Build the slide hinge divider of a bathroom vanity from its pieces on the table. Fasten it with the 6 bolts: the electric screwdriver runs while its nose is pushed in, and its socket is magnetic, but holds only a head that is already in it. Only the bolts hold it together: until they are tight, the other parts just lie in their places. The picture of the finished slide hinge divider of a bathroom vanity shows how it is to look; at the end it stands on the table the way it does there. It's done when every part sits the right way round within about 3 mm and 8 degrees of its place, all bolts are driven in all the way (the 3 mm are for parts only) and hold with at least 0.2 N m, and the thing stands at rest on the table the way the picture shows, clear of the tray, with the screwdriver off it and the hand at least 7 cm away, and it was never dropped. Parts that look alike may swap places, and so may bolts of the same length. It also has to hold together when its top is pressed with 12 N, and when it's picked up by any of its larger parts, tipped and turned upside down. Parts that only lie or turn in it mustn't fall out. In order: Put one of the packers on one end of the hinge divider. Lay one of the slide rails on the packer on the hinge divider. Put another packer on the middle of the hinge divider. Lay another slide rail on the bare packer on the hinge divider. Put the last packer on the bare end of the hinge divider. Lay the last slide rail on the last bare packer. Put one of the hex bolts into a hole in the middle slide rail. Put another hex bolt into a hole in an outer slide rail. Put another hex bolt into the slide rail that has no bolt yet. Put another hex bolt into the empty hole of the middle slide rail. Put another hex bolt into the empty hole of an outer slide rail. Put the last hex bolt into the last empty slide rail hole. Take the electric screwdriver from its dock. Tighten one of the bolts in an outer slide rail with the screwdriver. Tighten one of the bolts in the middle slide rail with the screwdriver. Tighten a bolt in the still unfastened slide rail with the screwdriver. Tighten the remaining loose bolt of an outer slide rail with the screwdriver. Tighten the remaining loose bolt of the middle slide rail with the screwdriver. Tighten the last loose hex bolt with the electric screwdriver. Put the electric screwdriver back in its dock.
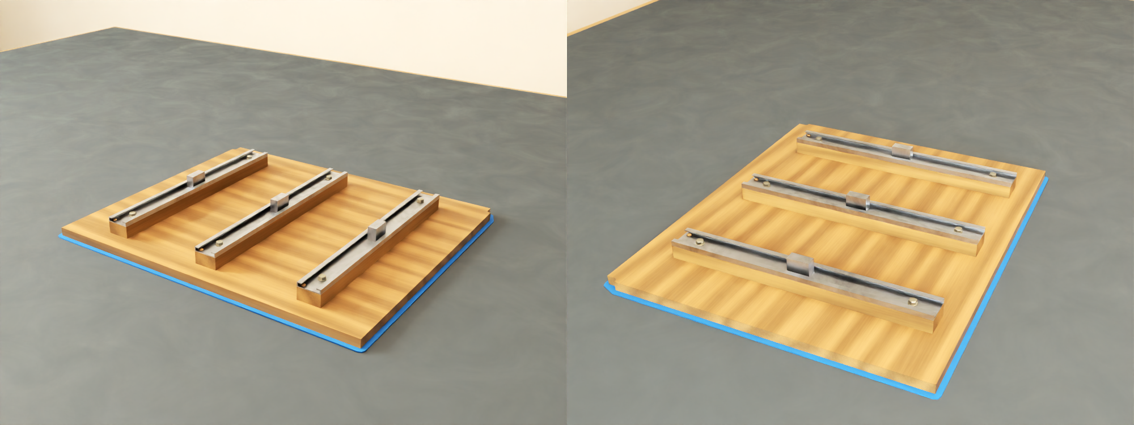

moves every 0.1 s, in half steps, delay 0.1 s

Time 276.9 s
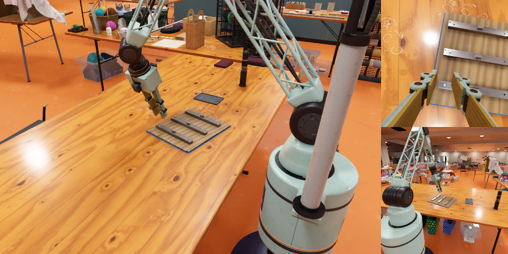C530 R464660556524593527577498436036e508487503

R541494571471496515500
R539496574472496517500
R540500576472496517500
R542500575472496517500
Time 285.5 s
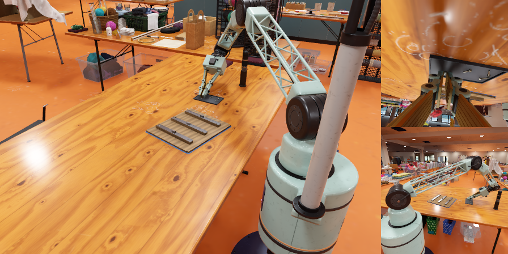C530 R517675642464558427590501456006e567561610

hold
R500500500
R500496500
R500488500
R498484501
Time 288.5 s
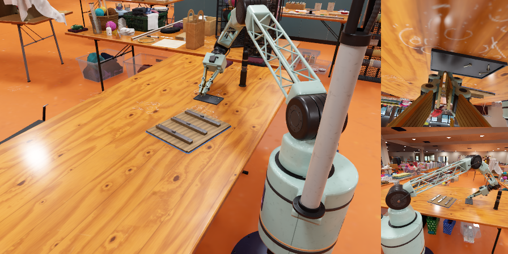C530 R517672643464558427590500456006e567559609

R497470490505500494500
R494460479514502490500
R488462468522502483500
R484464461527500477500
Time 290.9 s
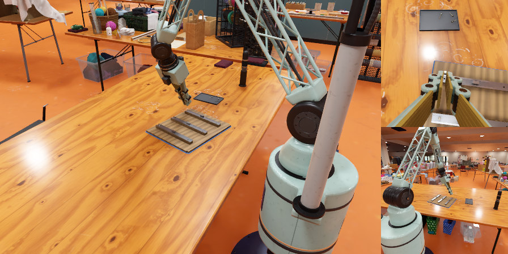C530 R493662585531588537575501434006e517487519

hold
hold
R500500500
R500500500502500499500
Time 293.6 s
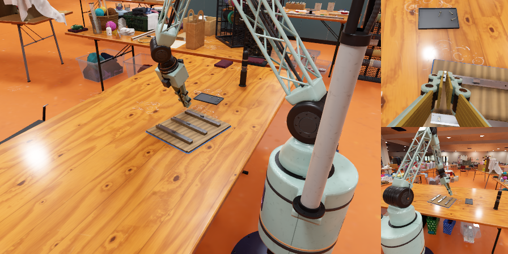C530 R493665585531588537575502433006e516488520

R498510499501500502500
R498510499
R499512498502500501500
R499512498
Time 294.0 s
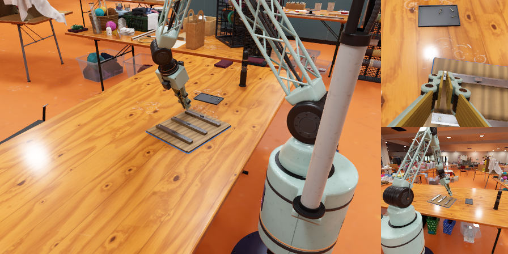C530 R493667584530588537575503433006e515489520

R498510499501498502500
R498510499
R500510500501500502500
R500510500
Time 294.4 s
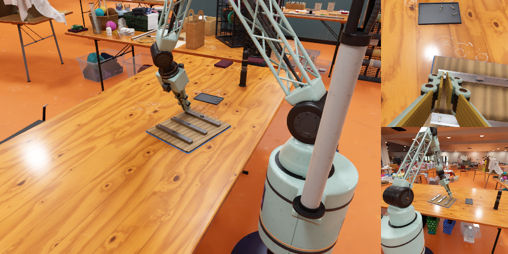C530 R493669584529588538575504434006e513490521

R500508500
R500506500
R500504500
hold
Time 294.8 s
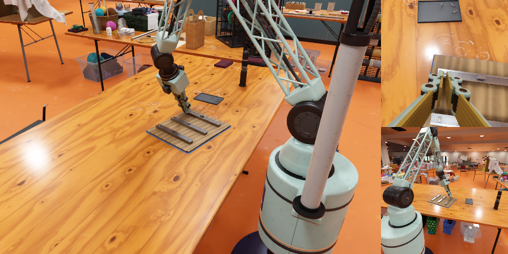C530 R493671584529588538575505434006e513491522

R500502500
R500502500
R500502500
R500502500
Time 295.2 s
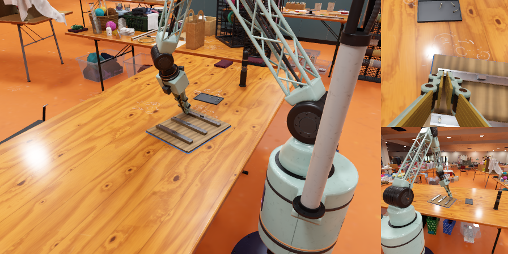C530 R493672584529588538575505434006e512492522

hold
R501504502
R501506502
R500500500
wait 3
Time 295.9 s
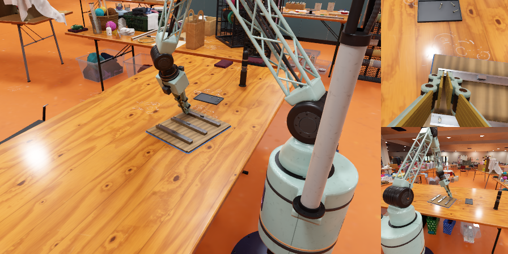C530 R493672584529588538575505434006e512492522

hold
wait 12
R501498502
R501496502
R500494500
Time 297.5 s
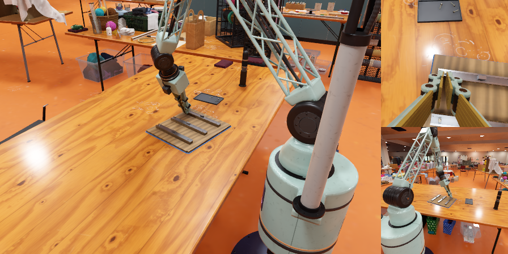C530 R493671584529588538575505434006e512492522

hold
R500498500
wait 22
R502502499
hold
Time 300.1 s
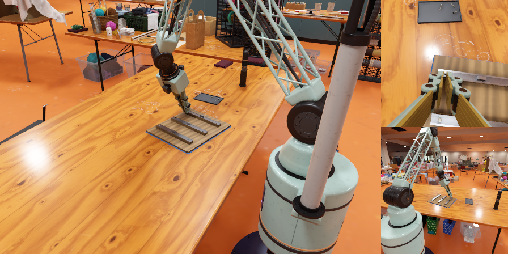C530 R493671584529588538575505434006e513491522

R500504500
R500504500
R500504500
R500502500
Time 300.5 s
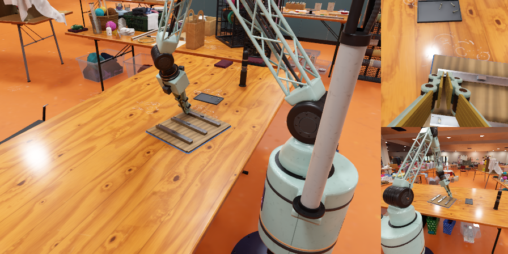C530 R493672584529588538575504434006e512491522

R500502500
R500504500
hold
R500502500
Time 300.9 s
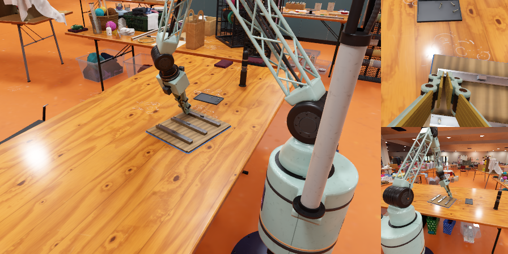C530 R493672584529588538575505434006e512492522

R500502500
hold
R501502502
hold
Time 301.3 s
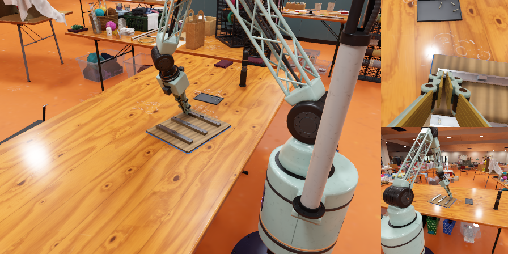C530 R493673584529588538575505434006e512492523

hold
hold
hold
hold
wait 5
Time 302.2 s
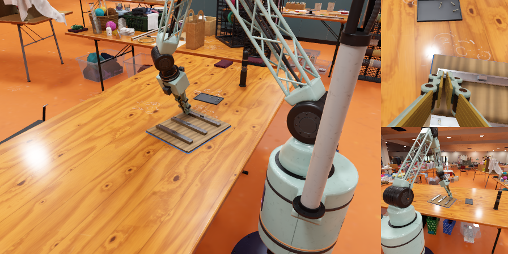C530 R493673585529588538575504434006e512492523

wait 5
R500500500500500500514
R500500500500500500507
hold
hold
hold
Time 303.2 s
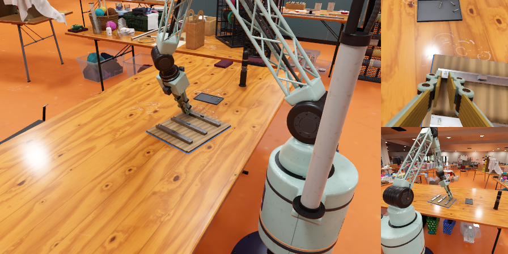C530 R493673585529588538575504434014e512492523

hold
hold
hold
R500498500
R499492498
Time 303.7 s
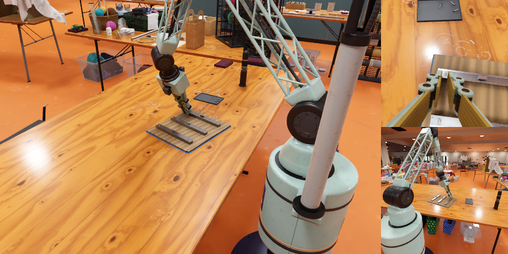C530 R493673585529588538575504434013e512492523

R499480496
R496464495
R494458494
R496466493
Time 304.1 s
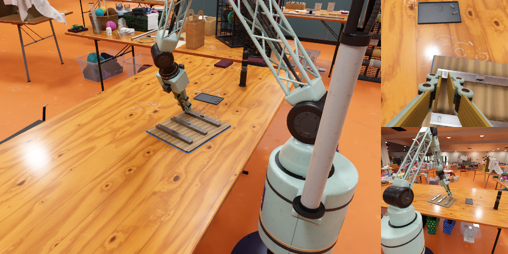C530 R493668584528588538575505434013e514489520

R497480497
hold
R501498502
hold
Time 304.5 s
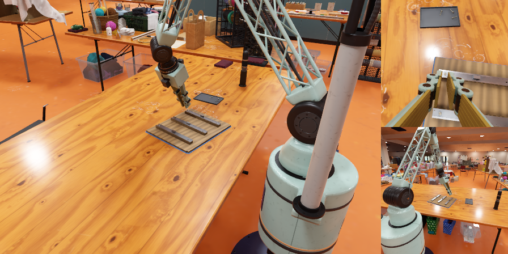C530 R492663583528588538575505434013e517486517

hold
hold
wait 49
R502498501499498498523
R506496505496494493500
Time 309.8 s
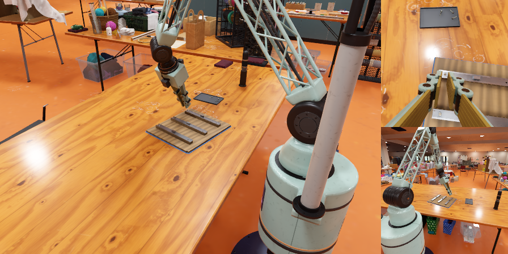C530 R492663583529588538575504434013e517486518

R510492514490484486500
R518486526483472478500
R527484534479464473500
R529488535474460470500
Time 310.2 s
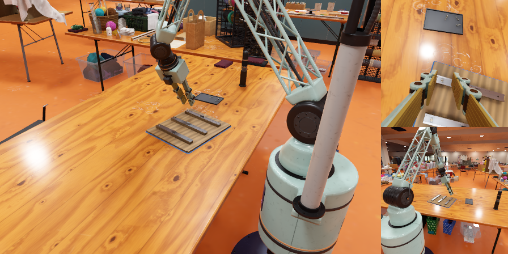C530 R495660587534587535584489447036e518487520

R530492537473458466500
R528494537471456467500
R528498537469456468500
R531500539467456466500
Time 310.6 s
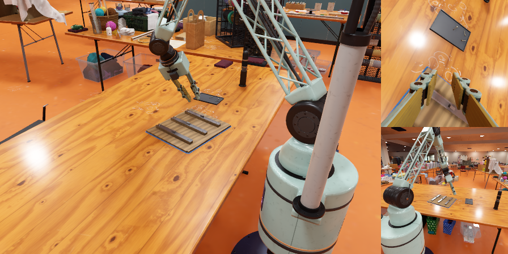C530 R503658596545585528589457488036e518491529

R533504538465454467500
R535506539460454466500
R536506541458454467500
R534510544457454469500
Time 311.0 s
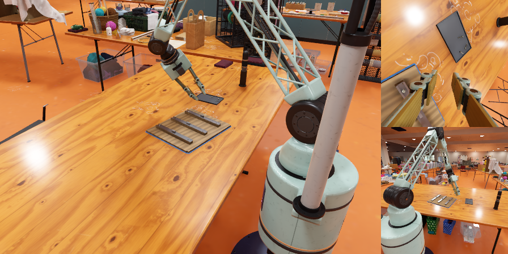C530 R511659605556580520573440534036e515499539

R534508544457454469500
R536508543453456470500
R536508541451456471500
R536510543449456472500
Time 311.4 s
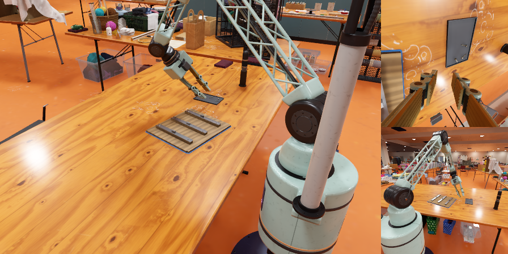C530 R519660615567573513542449575036e513509550

R534514544448458472500
R534520544446460473500
R537524545442460474500
R535530539450466480500
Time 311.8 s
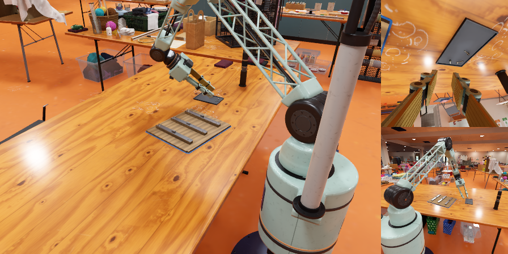C530 R527664625577564505508483598036e511523562

R533536527466476485500
R526532515484486490500
R512526507
R506514500
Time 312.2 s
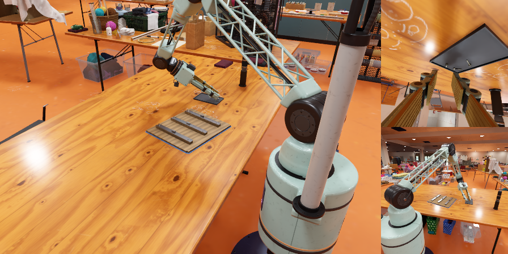C530 R532670630581558503496501600036e510531568

hold
R500500500501498502500
hold
R501500502500500500500
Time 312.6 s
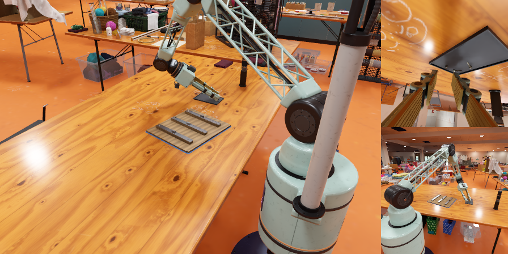C530 R533671630581559504495500600036e510531568

hold
R500500500
hold
hold
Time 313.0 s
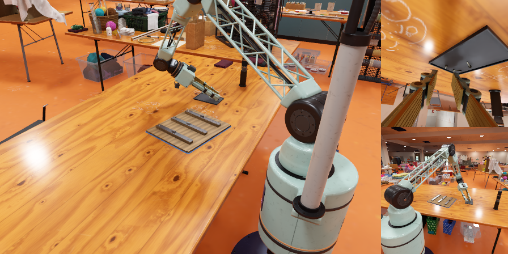C530 R533671630581558504495500600036e510532568

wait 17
R500500500500500500476
R500504500
R502508501500498500500
R502510501
R502508499500498500500
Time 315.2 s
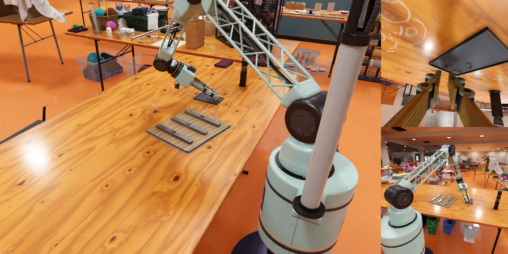C530 R533672630581558504495500600013e510532568

R501508498
R501508498
R502506499
R502504501
